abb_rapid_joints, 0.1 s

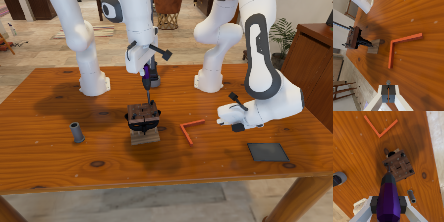R joints -86 13 128 129 -7 58 -19, 435 -26 325, -3 6 -100, 92 -40 -5, 32. L joints 10 25 -15 119 50 79 -27, 550 272 141, -34 -71 -62, -28 70 -66, 2. Camera 1118 3 669, -78 6 -63, 7 100 1
T_ROB_R: MoveAbsJ [-85.6,12.9,128.2,129.0,-7.3,57.9,-19.2], vmax, fine, tool0;
T_ROB_R: g_MoveTo 32.1;
T_ROB_L: MoveAbsJ [10.0,25.4,-15.4,118.6,50.3,78.8,-27.4], vmax, fine, tool0;
T_ROB_L: g_MoveTo 1.6;

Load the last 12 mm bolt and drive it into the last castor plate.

T_ROB_R: MoveAbsJ [-85.6,13.0,128.3,128.9,-7.3,58.0,-19.2], vmax, fine, tool0;
T_ROB_R: g_MoveTo 23.6;
T_ROB_L: MoveAbsJ [9.6,26.5,-14.6,117.7,52.7,82.7,-20.3], vmax, fine, tool0;
T_ROB_L: g_MoveTo 1.2;
